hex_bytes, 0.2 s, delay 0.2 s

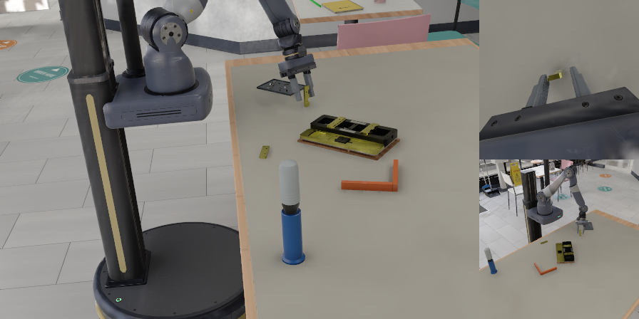R 149 727 1895, 19 93 -30, -83 0 -55, 40. Base. Camera 763, -4 44 90, 100 8 0

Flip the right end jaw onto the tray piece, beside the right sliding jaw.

81E7FF80A7FE644805A2F800800800
